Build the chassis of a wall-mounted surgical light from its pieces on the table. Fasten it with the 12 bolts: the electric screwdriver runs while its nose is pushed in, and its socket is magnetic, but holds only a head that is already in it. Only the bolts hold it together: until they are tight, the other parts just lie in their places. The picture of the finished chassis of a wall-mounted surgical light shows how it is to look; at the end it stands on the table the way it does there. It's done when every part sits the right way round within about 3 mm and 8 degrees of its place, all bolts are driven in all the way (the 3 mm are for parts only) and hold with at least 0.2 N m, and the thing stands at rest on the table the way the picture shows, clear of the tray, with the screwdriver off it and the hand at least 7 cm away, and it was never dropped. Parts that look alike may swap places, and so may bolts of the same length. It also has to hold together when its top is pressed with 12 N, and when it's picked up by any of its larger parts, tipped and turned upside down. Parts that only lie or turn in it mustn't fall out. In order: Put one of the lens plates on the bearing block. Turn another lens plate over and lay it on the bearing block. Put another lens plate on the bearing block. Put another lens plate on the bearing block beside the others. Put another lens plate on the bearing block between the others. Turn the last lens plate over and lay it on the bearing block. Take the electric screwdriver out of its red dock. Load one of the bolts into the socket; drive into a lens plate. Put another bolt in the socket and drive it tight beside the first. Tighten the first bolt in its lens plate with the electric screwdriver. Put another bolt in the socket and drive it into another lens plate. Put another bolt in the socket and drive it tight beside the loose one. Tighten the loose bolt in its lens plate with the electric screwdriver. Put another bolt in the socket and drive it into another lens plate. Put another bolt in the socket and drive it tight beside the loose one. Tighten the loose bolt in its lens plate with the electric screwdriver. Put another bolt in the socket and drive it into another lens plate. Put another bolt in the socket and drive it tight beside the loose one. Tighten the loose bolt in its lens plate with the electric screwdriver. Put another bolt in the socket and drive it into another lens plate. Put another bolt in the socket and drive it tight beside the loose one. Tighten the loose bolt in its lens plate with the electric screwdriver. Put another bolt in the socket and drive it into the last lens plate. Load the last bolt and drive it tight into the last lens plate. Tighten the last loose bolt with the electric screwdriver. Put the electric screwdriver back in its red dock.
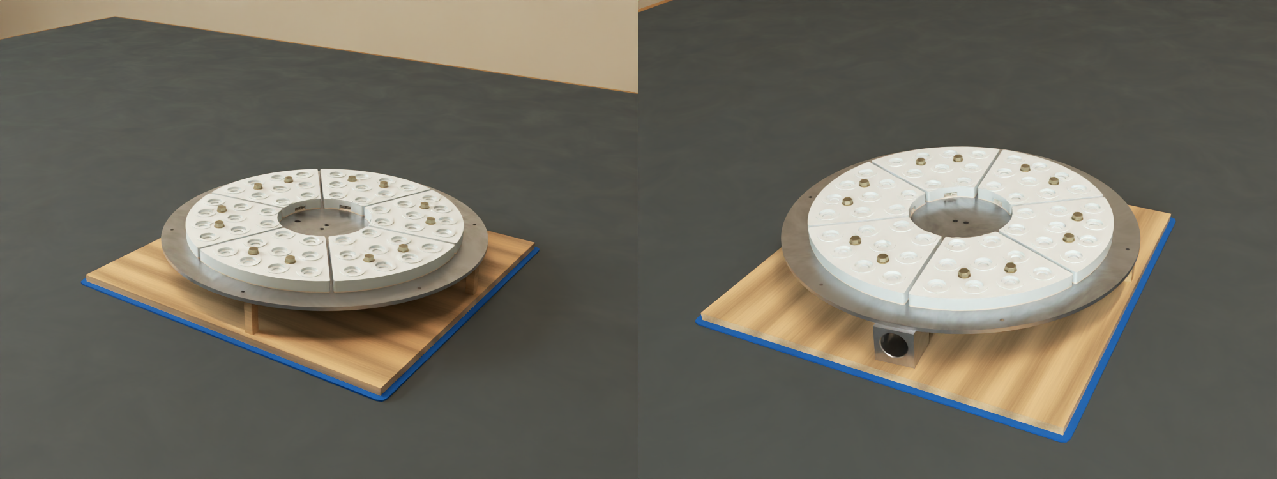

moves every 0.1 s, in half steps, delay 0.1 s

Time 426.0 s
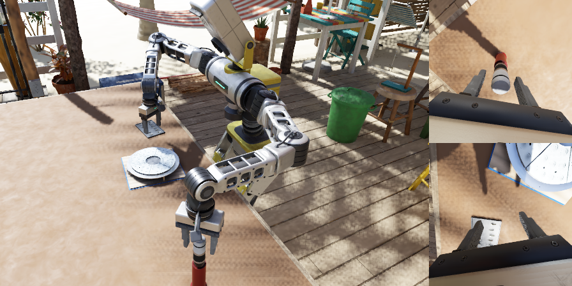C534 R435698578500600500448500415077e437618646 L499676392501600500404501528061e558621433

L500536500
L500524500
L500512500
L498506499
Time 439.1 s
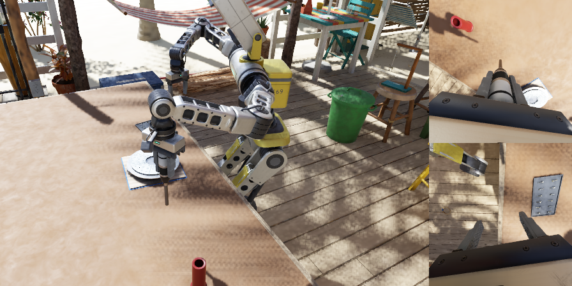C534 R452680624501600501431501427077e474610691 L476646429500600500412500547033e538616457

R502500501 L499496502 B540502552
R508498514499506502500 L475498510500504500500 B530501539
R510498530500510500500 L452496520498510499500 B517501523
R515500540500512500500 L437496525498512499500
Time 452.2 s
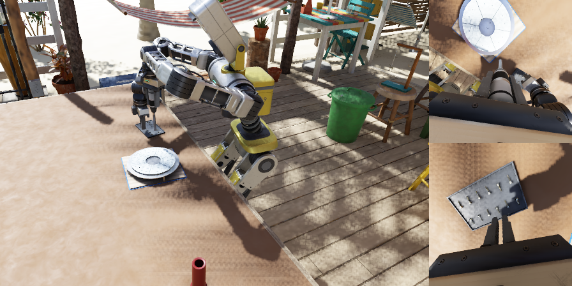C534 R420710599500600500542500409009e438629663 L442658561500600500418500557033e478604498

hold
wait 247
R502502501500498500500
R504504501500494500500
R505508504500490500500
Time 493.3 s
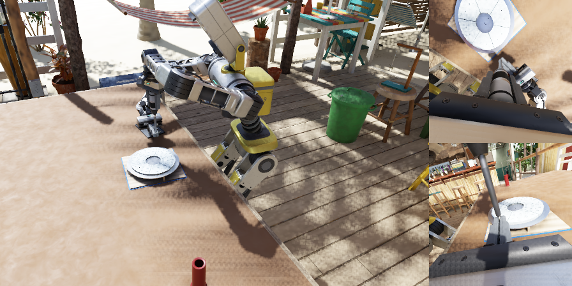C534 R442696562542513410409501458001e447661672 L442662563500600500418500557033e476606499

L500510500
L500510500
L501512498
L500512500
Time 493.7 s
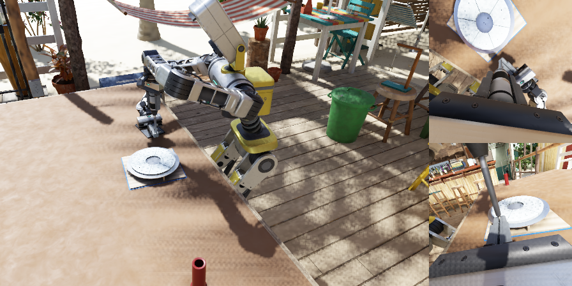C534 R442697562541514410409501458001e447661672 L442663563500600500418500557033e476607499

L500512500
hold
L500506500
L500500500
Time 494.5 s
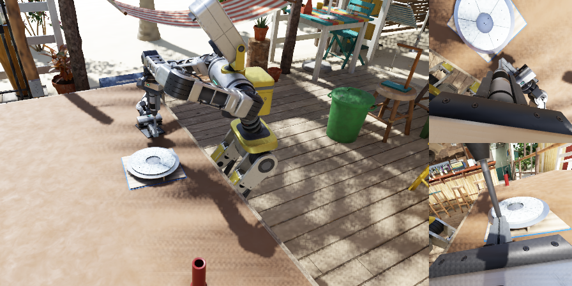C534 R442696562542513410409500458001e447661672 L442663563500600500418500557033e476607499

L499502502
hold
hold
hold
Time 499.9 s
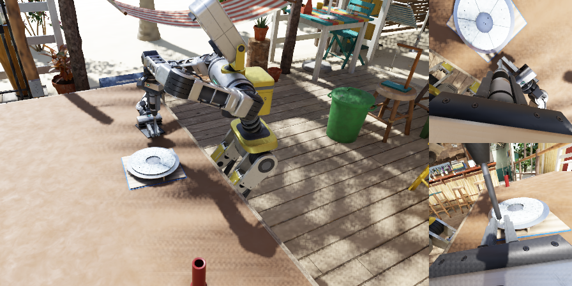C534 R442696562542512410409500458010e447661672 L442663563500600500418500557033e476606500

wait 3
R499502502
R498502506
R496504511501500503500 L501496496
R494504517502500507500 L503496493
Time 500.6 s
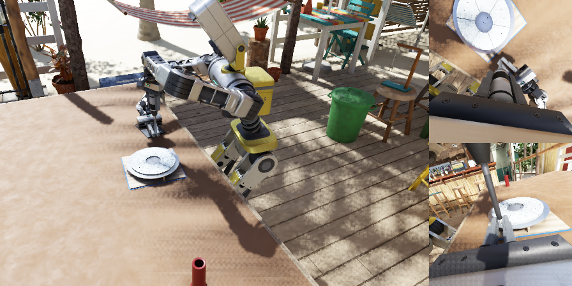C534 R442696563542512410409500458010e447661672 L442663564500600501418499557033e476606499

R489508522505498515500 L504494484
R489508524507494526500 L502494477
R488510525509490538500 L498496467
R489512524512486547500 L496498455
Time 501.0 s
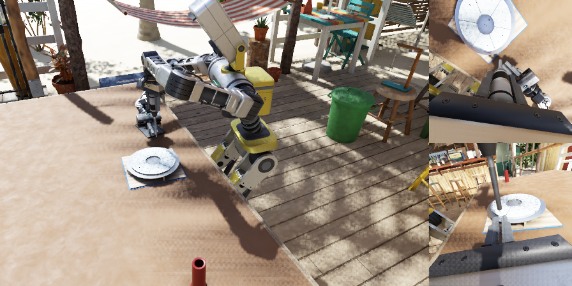C534 R440698568542522412411488455007e448657675 L442663560500600500418500557033e478606496

R487516523515482555500e490456505 L490502443
R487520523517476562500 L487504433
R487518523519470567500 L483506423
R487518523522466566500 L479508417
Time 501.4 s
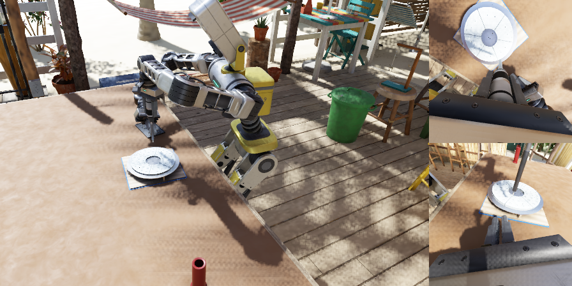C534 R437702573539550422432459439007e446647676 L440663546500600501418500557033e483609486

R487516523522462564500 L477510416e526512461
R486516525524456561500 L477510416
R485516527526452555500e480454473 L478508423
R485516527529448552500 L481512433
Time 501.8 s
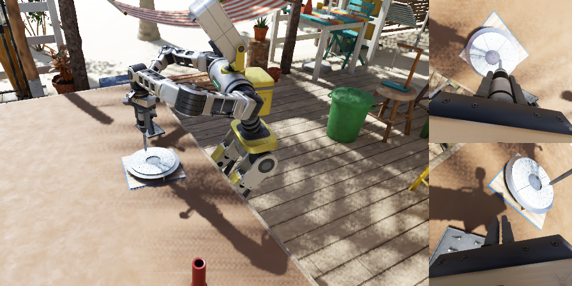C534 R434705578529578444478449417007e442638672 L435666528500600501418500557033e488612478

R485514527531446548500 L485514445
R485512527530444544500 L489512457
R486510525531444538500 L491508473
R486508525531448531500 L495508485
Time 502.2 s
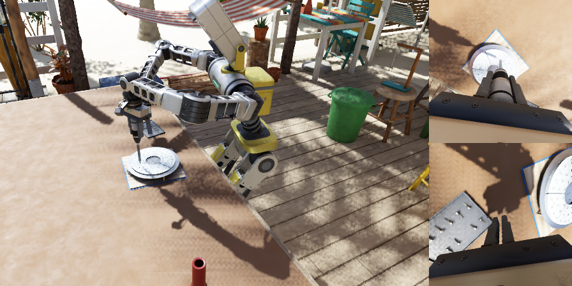C534 R431708584515595473531470410007e438631663 L432669517500600500418500557033e490615474

R488506521527458523500e486472458 L498508493
R490506515523466518500 L501504498
R491504512518474514500 L500502500
R495504509512482509500
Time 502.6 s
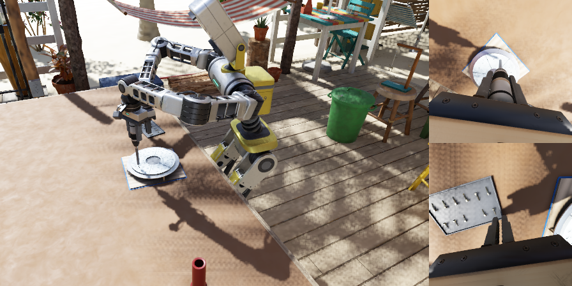C534 R428710588503600495561495421007e436626656 L431671515500600500418500557033e490615474

R498500506507490505500
hold
hold
R501500498500500500500
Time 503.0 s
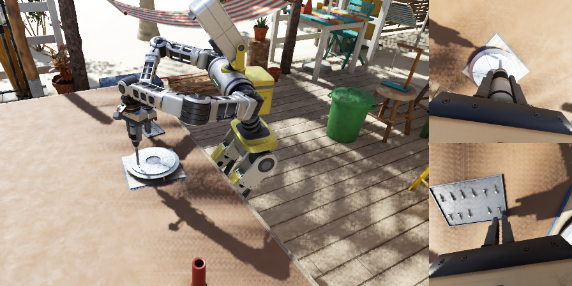C534 R428710589500600500566500425007e436626654 L431671515500600500418500557033e490616474

hold
R500500500
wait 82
R502502501 L501498503
R501504503500502500500
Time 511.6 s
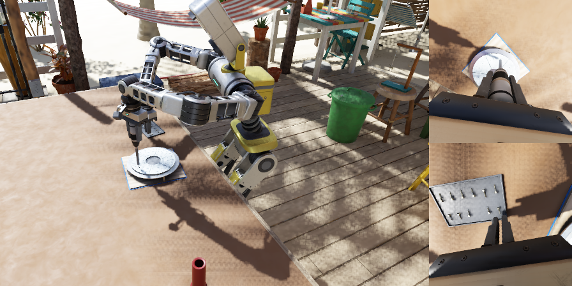C534 R428710589500600500566500425007e435626654 L431671515500600500418500557033e490615474

R502508505500506500500 L503500503
R502510505500510500500 L503502503
R504510506500510500500 L501502503
R504512506500508500500 L502502501
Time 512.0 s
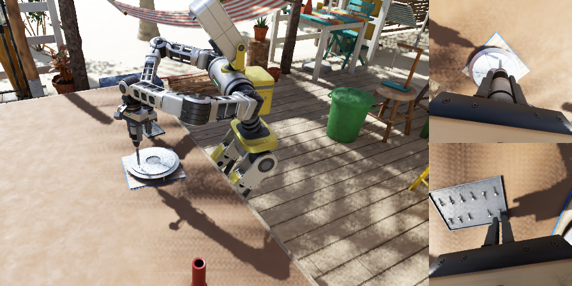C534 R428712590500600500561500421007e436627655 L432671516500600500418500557033e490616474

R503512503500506500500 L502504501
R501510503500504500500 L500504500
R499510502 L500504500
R499508502500502500500 L500504500
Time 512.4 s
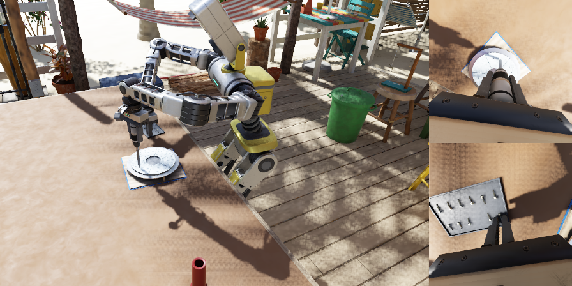C534 R428715591500600500559500419007e435628655 L432672516500600500418500557033e490616474

R500506500
R500504500 L500502500
R500504500
R500502500500500500493 L500502500
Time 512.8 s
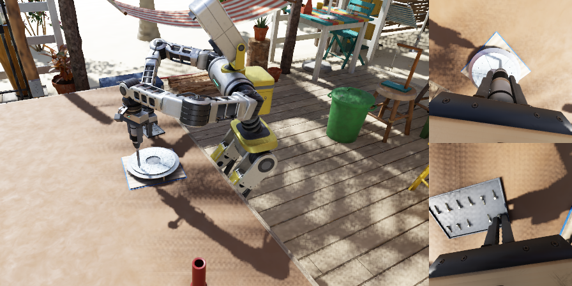C534 R428715591500600500558500419007e435628655 L432673516500600500418500557033e490617473

L500502500
L500502500
L500504500
L500506500
L500508500
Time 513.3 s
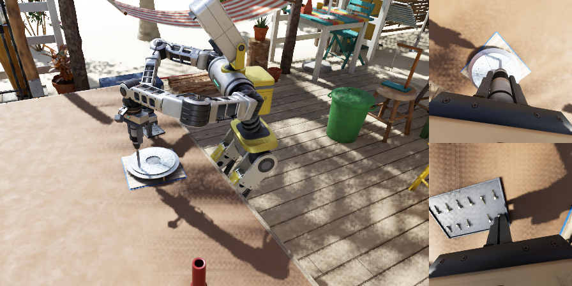C534 R428715591500600500558500419001e435628655 L432674516500600500418500557033e490617473

L500510500
L500510500
hold
hold
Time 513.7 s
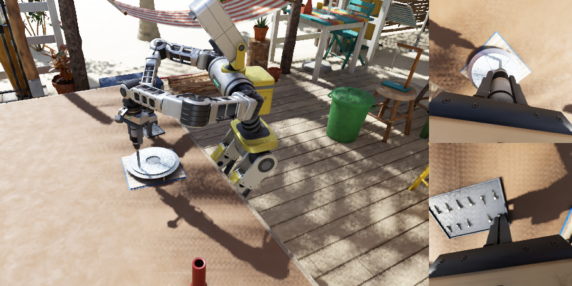C534 R428715591500600500558500419001e435628655 L432674516500600500418500557033e490617473

hold
hold
hold
hold
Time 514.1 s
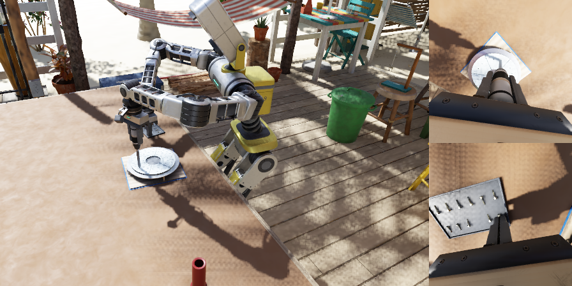C534 R428715591500600500558500419001e435628655 L432674516500600500418500557033e490617473

hold
hold
hold
hold
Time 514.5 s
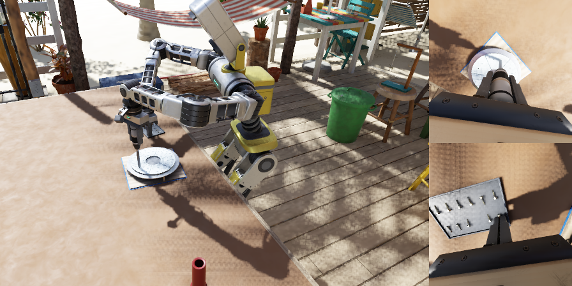C534 R428715591500600500558500419001e435628655 L432674516500600500418500557033e490617473

hold
hold
L500508500
hold
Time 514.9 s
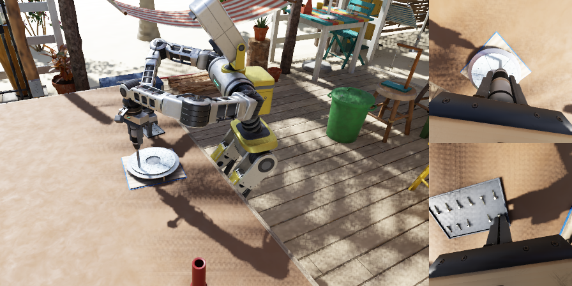C534 R428715591500600500558500419001e435628655 L432675516500600500418500557033e490617473

hold
hold
hold
hold
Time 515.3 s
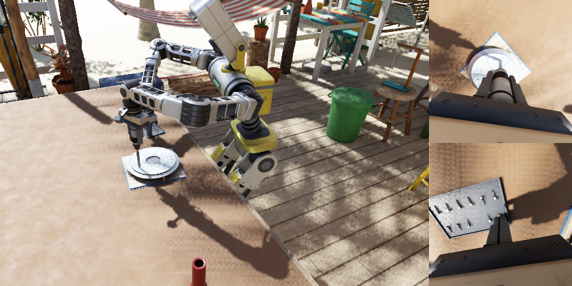C534 R428715591500600500558500419001e435628655 L432675516500600500418500557033e490617473

hold
hold
hold
L500504500
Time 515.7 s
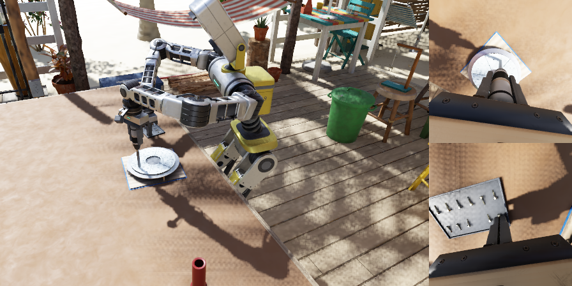C534 R428715591500600500558500419001e435628655 L432675516500600500418500557033e490617473

L500500500
L500498500
L500498500
hold
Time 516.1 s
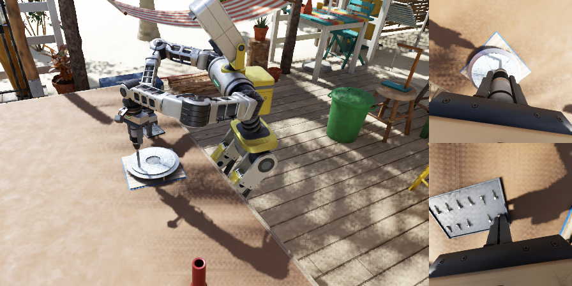C534 R428715591500600500558500419001e435628655 L432674516500600500418500557033e490617473

hold
hold
hold
hold
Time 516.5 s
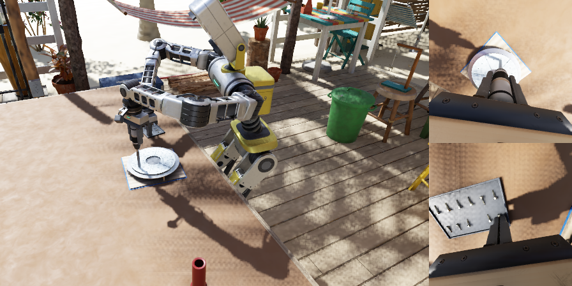C534 R428715591500600500558500419001e435628655 L432674516500600500418500557033e490617473

hold
hold
hold
hold
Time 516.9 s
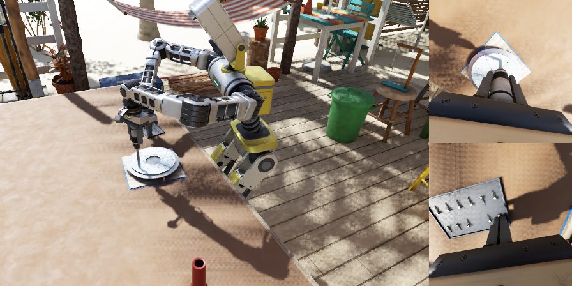C534 R428715591500600500558500419001e435628655 L432674516500600500418500557033e490617473

hold
hold
hold
R500500500 L500496500
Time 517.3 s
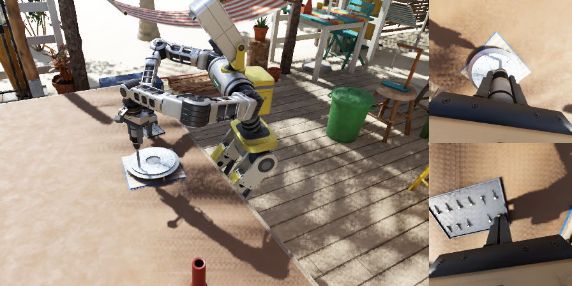C534 R428715591500600500558500419001e435628655 L432674516500600500418500557033e490617473

R500496500 L499492502
R503492499496504499500 L502488507
R503488497493508495500 L504482512
R505484493488516491500 L507480522
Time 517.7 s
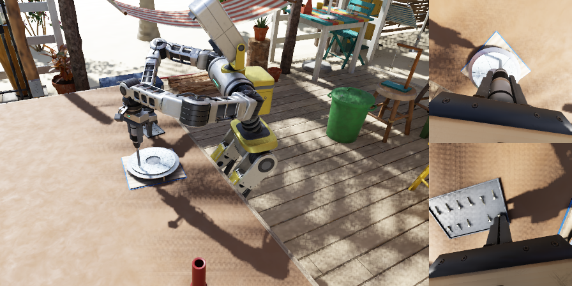C534 R429714591502600498556497417001e436628656 L432672517500600500418500557033e490616474

R507482488484526487500 L510476534
R510484485477536482500 L514472548
R512484481471542476500 L518470558
R511484476467550468500 L520470570
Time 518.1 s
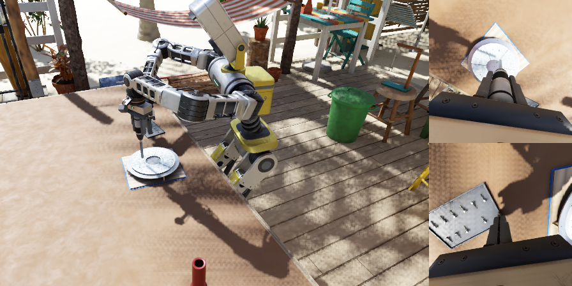C534 R431710587512597479531476408001e439631664 L435667527500600500418500557033e488613477

R513484473468554462500 L522468577
R513484473468554455500e520528538 L523468580e479470543
R513482473467554451500 L521470579
R513480473469550447500 L517476573
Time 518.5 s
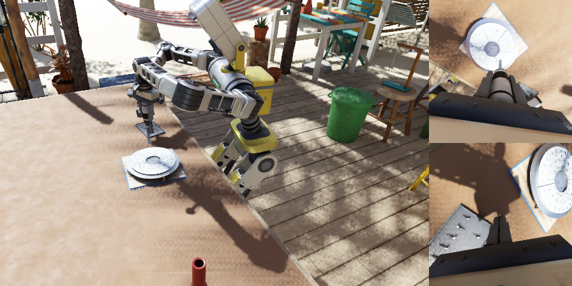C534 R434706581527581449480453414001e443638673 L440660544500600500418500557033e483607486

R512480475473546442500 L515482566
R512480475474542439500 L511488556
R514480475476538435500 L506492545
R513480477477532433500 L502496533
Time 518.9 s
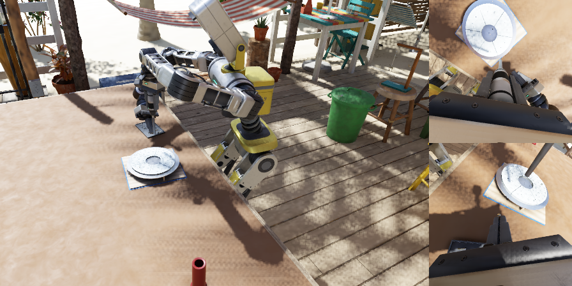C534 R436702575538553424433459438001e447647677 L442657557500600500418500557033e479604495

R511480476478526434500 L500500523
R513480473482520442500e504536491 L499502515
R513484471485516449500 L498504506
R513488471488512459500 L499502502
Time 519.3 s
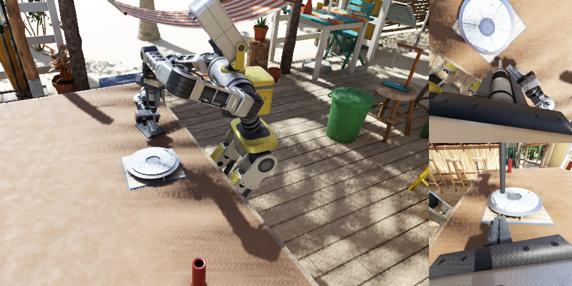C534 R439698570542524412412487455001e448656676 L442658561500600500418500557033e477604497

R513490471491506469500
R512494475495504481500
R511498476497502492500
R509500482499500497500
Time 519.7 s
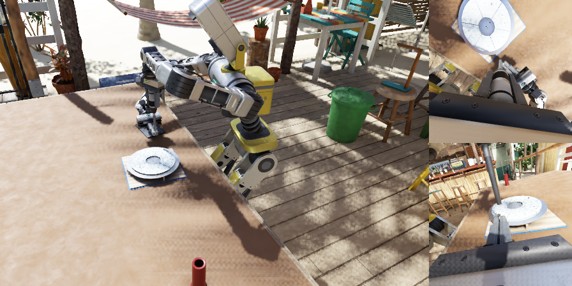C534 R442696564541512410409500458001e448660673 L442658561500600500418500557033e477604498

R505500487
R502500494
hold
hold
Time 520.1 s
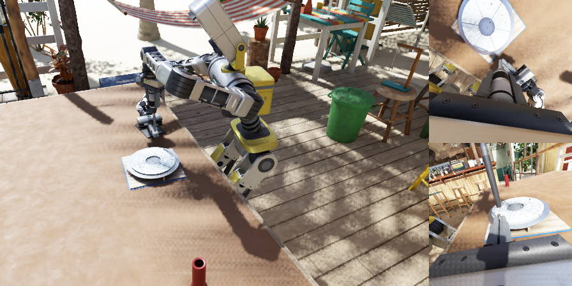C534 R442696562542512410409500458001e447661672 L442658561500600500418500557033e477604498

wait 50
L501502503
L500504504
L501506509
L500508511
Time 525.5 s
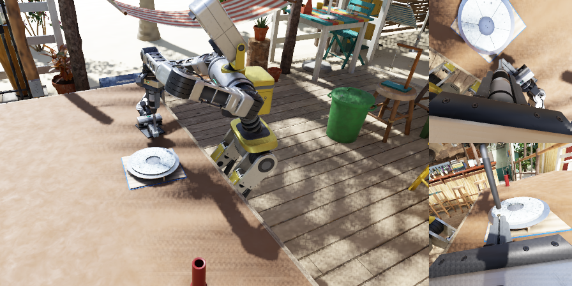C534 R442696562542512410409500458001e447661672 L442659562500600500418500557033e477605498

L501510509
R500498500 L500508504
L500504500
L500504500
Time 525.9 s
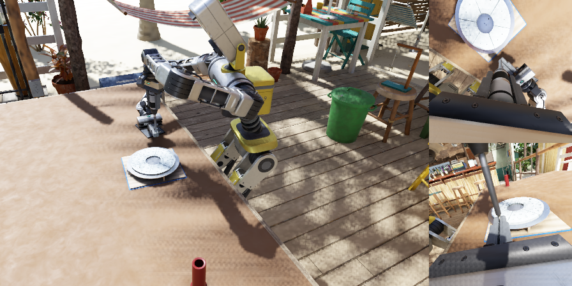C534 R442696562542512410409500458001e447661672 L442661563500600500418500557033e476606499

L500506500
L502508501
L502510501
L500512500
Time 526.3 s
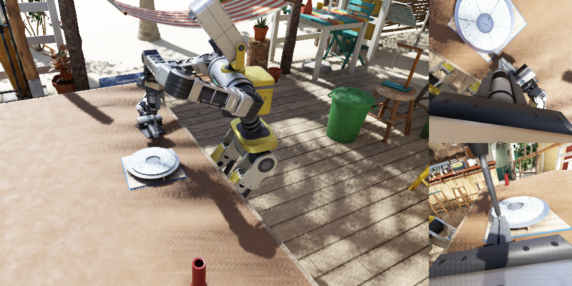C534 R442697562542513410409500458001e447661672 L442662563500600500418500557033e476606499

L500512500
L500512500
L500512500
hold
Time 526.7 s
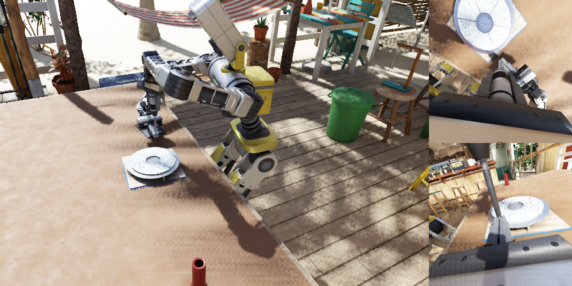C534 R442697562541513410409500458001e447661672 L442663563500600500418500557033e476607499

L500506500
L500502500
L502500501
L502500501
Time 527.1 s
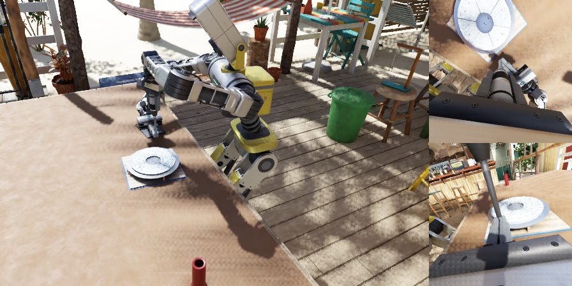C534 R442696562542513410409500458001e447661672 L442663563500600500418500557033e476606499

Le502494501
hold
hold
hold
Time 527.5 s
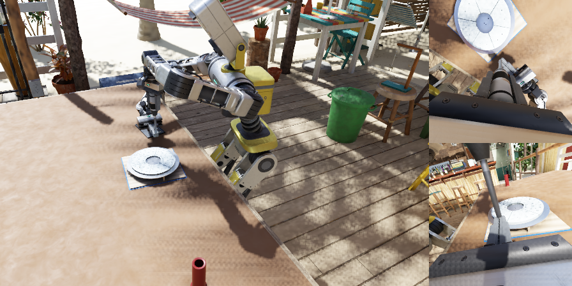C534 R442696562542513410409500458001e447661672 L442663563500600500418500557033e476605499

hold
hold
hold
hold
hold
L500502500
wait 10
R502498501500500500514
R502498501500500500508
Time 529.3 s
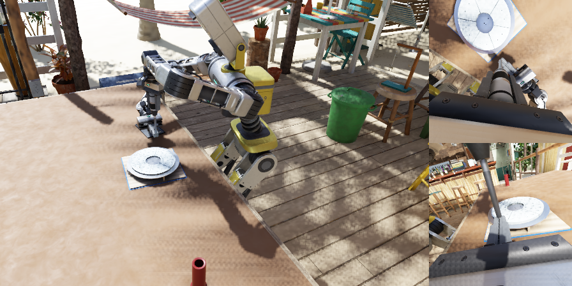C534 R442696562542513410409500458012e447661672 L442663563500600500418500557033e476606499

hold
R500502500
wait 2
R499502504
R497502507
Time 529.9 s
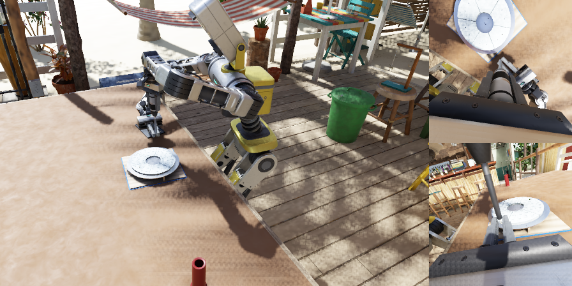C534 R442696562542513410409500458010e447660672 L442663563500600500418500557033e476606499

R495502513499500502500 L501498498
R493504519502500507500 L503496493
R490508526504498517500 L504496484
R490510531508494529500 L504496474
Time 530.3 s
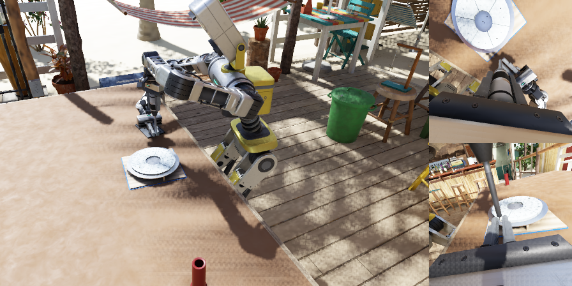C534 R441697566541517411410495457007e448659674 L442663562500600501418499557033e477606498

R491510533510488540500 L502496467
R491512535513484550500e496456516 L501498453
R490512537517478560500 L497500441
R492514538520472570500 L494502431
